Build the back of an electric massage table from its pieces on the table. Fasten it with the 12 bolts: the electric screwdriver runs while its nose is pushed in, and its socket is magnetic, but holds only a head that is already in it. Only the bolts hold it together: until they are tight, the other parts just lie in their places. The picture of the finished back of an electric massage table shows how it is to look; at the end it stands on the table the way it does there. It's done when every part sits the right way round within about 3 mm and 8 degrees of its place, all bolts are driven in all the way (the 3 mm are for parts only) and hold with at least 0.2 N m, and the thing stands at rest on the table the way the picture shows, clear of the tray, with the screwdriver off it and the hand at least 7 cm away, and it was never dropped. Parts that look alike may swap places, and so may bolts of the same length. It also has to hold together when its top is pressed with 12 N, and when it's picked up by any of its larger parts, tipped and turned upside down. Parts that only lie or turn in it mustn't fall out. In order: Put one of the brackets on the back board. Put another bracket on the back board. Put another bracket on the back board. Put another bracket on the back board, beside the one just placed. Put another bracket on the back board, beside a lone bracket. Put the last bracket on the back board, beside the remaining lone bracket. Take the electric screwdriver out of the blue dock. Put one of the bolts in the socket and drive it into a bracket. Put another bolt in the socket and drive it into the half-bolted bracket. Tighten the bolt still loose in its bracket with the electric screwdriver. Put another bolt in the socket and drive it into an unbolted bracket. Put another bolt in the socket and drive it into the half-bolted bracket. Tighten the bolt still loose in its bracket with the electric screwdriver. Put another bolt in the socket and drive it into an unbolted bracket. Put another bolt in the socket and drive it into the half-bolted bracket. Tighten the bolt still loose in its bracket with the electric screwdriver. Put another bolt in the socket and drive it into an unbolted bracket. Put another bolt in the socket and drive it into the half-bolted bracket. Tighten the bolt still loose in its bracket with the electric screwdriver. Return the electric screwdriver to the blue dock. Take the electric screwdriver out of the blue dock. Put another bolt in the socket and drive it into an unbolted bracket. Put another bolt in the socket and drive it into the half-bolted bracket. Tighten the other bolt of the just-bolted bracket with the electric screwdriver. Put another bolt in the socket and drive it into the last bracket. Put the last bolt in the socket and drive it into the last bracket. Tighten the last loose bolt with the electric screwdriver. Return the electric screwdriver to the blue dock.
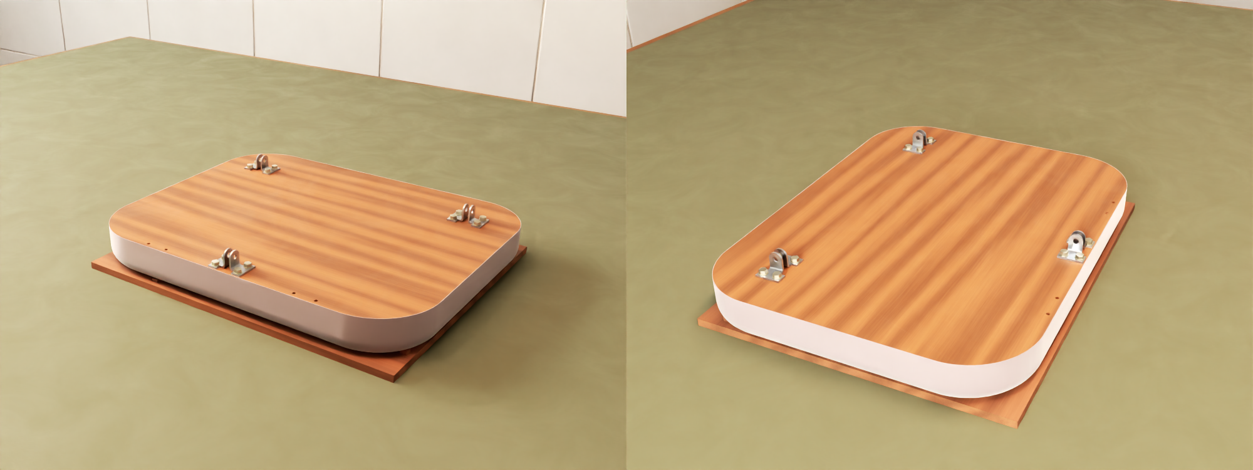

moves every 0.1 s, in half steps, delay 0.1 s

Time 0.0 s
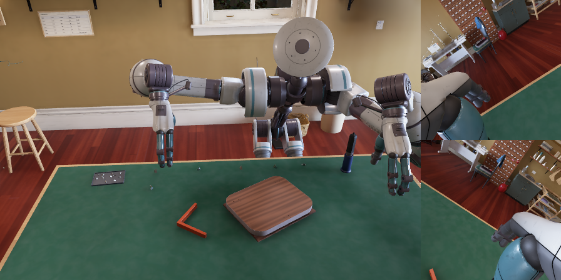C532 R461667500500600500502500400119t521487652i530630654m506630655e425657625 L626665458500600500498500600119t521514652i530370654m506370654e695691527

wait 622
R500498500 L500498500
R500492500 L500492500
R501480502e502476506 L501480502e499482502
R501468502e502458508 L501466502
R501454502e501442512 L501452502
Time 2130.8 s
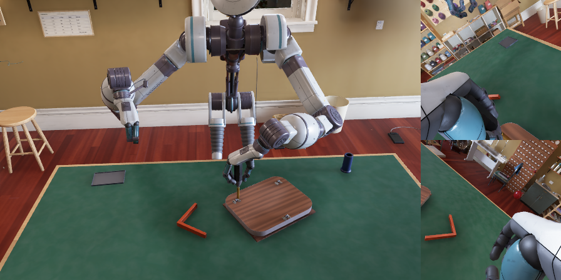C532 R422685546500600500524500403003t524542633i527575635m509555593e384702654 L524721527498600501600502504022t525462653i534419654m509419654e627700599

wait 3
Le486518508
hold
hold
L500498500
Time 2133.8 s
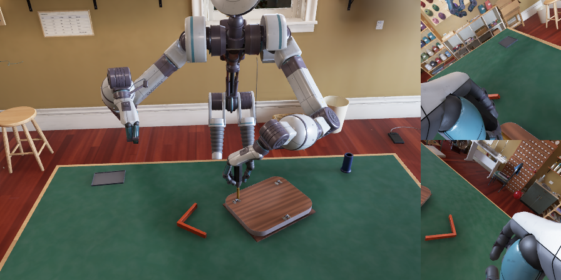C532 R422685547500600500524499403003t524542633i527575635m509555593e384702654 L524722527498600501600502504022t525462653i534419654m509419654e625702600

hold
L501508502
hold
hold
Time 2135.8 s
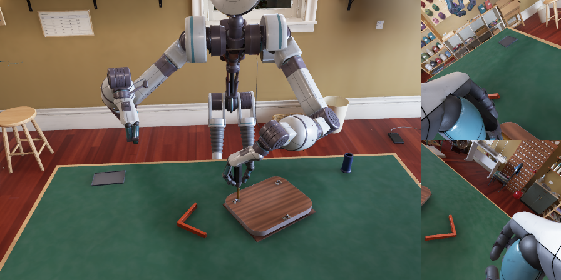C532 R422685547500600500524499403003t524542633i527575635m509555593e384702654 L524723527498600501600502504022t525462653i534419654m509419654e625703601

hold
hold
hold
hold
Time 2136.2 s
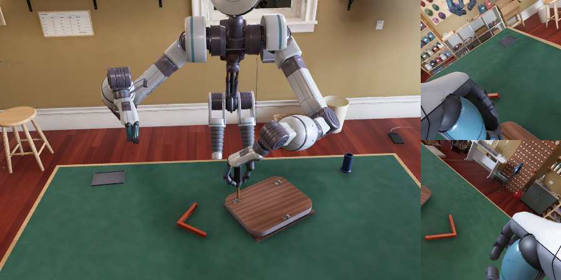C532 R422685546500600500524499403003t524542633i527575635m509555593e384702654 L524723527498600501600502505021t531461653i533418654m508422653e625703601

L501510502
hold
hold
hold
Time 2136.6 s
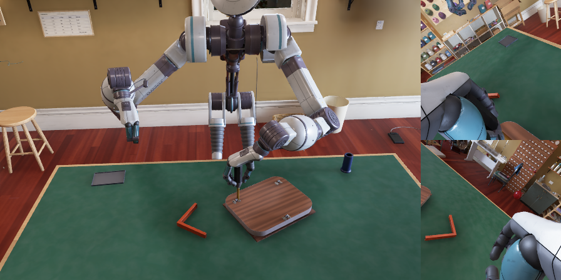C532 R422685547500600500524499403003t524542633i527575635m509555593e384702654 L524724527498600501600502505022t528462653i534418654m508421653e625703601

hold
L500508500
L500504500
L500498500
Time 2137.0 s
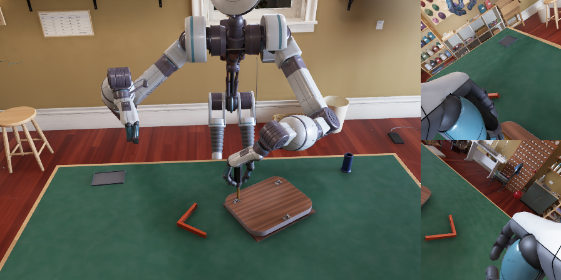C532 R422685547500600500524499403003t524542633i527575635m509555593e384702654 L524724527498600501600502505022t528462653i534418654m508421653e625703601

L500490500
L500484500
L498474501
L498464501
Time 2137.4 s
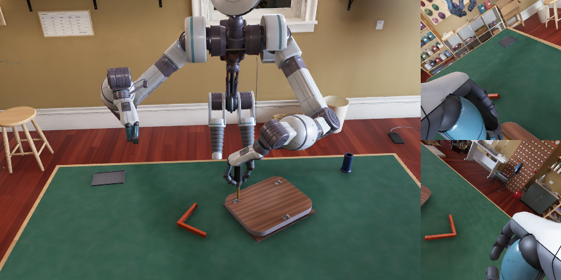C532 R422686546500600500524500403003t524542633i527575635m509555593e384702654 L524722527498600502600502504022t527462653i534418654m508420654e625702600

L501466502
L501478502
L500484500
L500490500
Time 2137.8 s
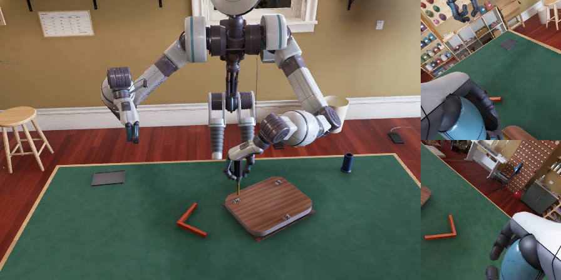C532 R422685546500600500524499403003t524542633i527575635m509555593e384702654 L524716527498600501600502504022t527462653i534418654m508420654e625700598

hold
hold
hold
hold
Le475524509
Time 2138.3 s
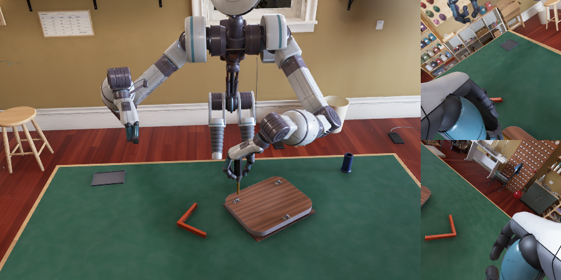C532 R422685546500600500524500403003t524542633i527575635m509555593e384702654 L524715527498600501600502504022t527462653i534418654m508420654e625700598

Re505504496
L498500501
hold
hold
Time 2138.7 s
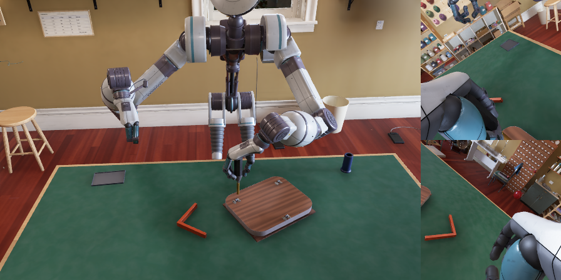C532 R422685546500600500524499403003t524542633i527575635m509555593e385702654 L524715527498600501600502504022t526462653i534418654m508420654e622703599

hold
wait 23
L501502498
L505506495
L508512492
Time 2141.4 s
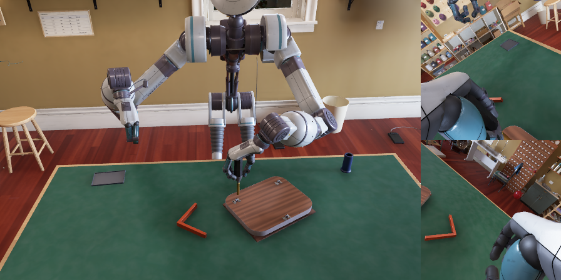C532 R422685546500600500524500403003t524542633i527575635m509555593e385702654 L524716527498600501600502504022t526462653i534418654m508420654e622703599

L508516490
L506518490
L503516495
L501510498
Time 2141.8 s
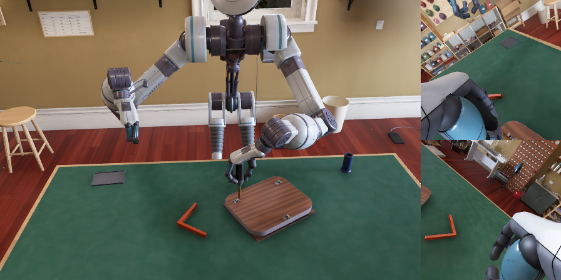C532 R422685546500600500524500403003t524542633i527575635m509555593e385702654 L526719525498600502600502504022t526462653i534418654m508420654e622703600

L502506499
L500504500
L501504502
L500504500
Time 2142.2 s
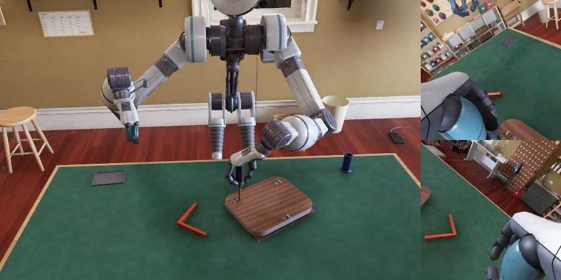C532 R422685546500600500524500403003t524542633i527575635m509555593e385702654 L526721525498600501600502504022t526462653i534418654m508420654e622704600

L500504500
L500506500
L501508502
L500510500
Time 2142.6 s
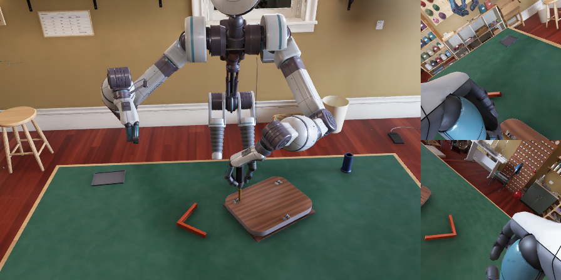C532 R422685546500600500524499403003t524542633i527575635m509555593e385702654 L526722525498600501600502504022t526462653i534419654m508420654e622704601

L500512500
hold
hold
hold
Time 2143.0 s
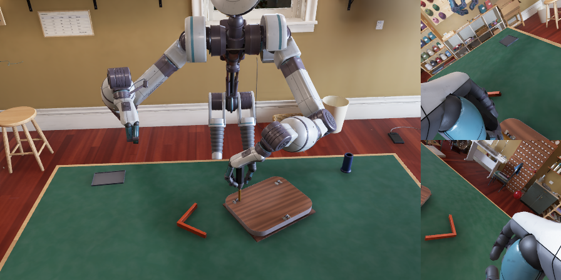C532 R422685546500600500524500403003t524542633i527575635m509555593e385702654 L526723525498600501600502504022t526462653i534419654m509420654e622705601

L500506500
L500508500
hold
hold
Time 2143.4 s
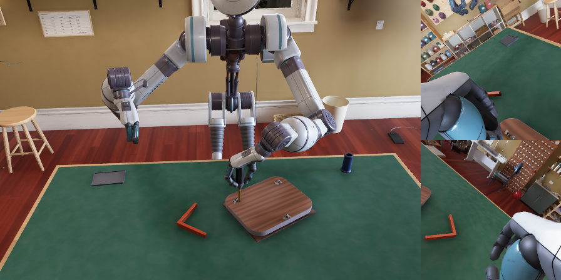C532 R422685546500600500524499403003t524542633i527575635m509555593e385702654 L526723525498600501600502504022t526462653i534419654m509420654e622705601

hold
L500508500
hold
hold
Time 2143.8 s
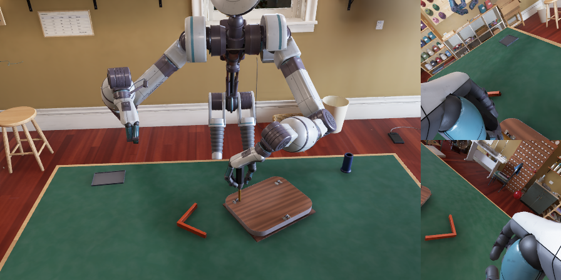C532 R422685546500600500524499403003t524542633i527575635m509555593e385702654 L526723525498600501600502504022t526462653i534419654m509420654e622705601

L502508499
hold
hold
hold
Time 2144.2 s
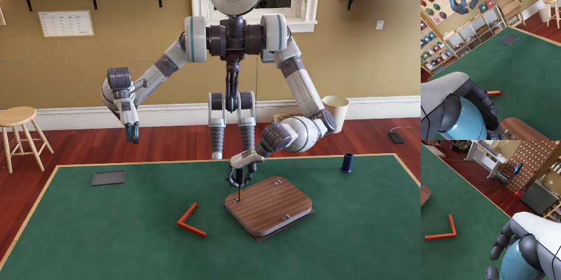C532 R422685546500600500524499403003t524542633i527575635m509555593e385702654 L526723525498600501600502505022t528462653i534418654m508421653e622705601

L500508500
hold
hold
L500510500
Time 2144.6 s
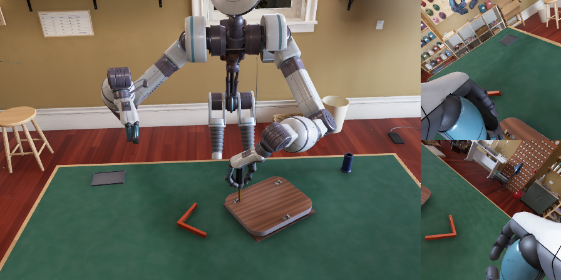C532 R422685547500600500524499403003t524542633i527575635m509555593e385702654 L526724525498600501600502505022t528462653i534418654m508421653e622705601

hold
hold
hold
hold
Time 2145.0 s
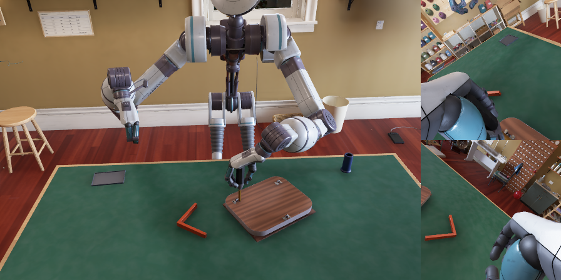C532 R422685547500600500524499403003t524542633i527575635m509555593e385702654 L526724525498600501600502505022t528462653i534418654m508421653e622705601

hold
L500506500
L500500500
L500492500
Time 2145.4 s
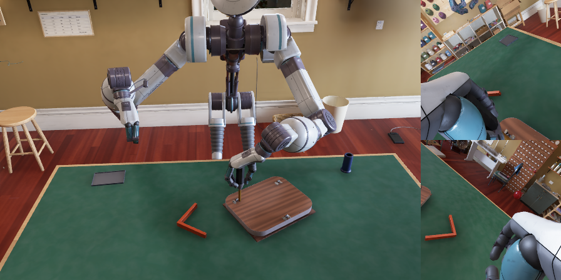C532 R422685547500600500524499403003t524542633i527575635m509555593e385702654 L526723525498600501600502504022t528462653i534418654m508421653e622705601

L500486500
L500478500
L500466500
L501462502
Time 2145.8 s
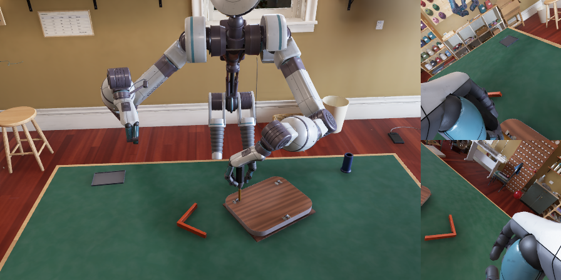C532 R422685546500600500524500403003t524542633i527575635m509555593e385702654 L526719524498600501600502504022t527462653i534419654m508420654e622703600

L501474502
L500484500
L499488498
hold
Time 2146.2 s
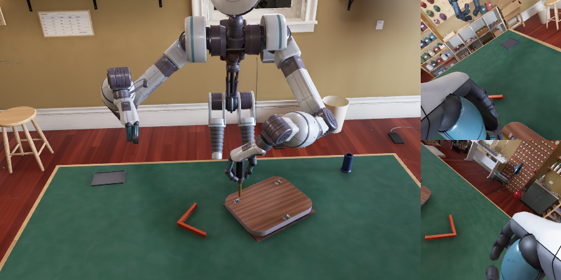C532 R422685546500600500524500403003t524542633i527575635m509555593e385702654 L526716525498600501600502504022t527462653i534419654m508420654e622702599

hold
L499498502
hold
Le489510505
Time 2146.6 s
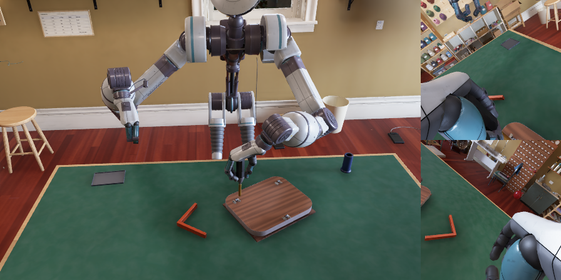C532 R422685546500600500524500403003t524542633i527575635m509555593e385702654 L526715525498600501600502504022t527462653i534419654m508420654e622702599

hold
hold
L502498499500500500500
hold
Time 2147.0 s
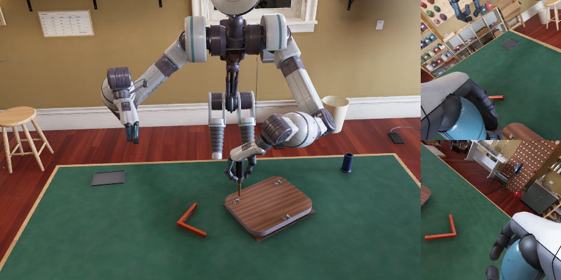C532 R422685546500600500524500403003t524542633i527575635m509555593e385702654 L526715525498600501600502504022t527462653i534419654m508420654e620703599

hold
hold
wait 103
L507496504501498502500
L517490508503494503500
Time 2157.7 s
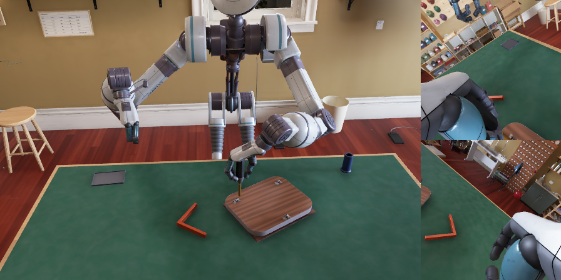C532 R422685546500600500524500403003t524542633i527575635m509555593e385702654 L526715525498600502600502504022t527462653i534419654m508420654e620703599

L537486515506488507500
L556480524509482512500
L577480533511476516500
L592480539511472518500
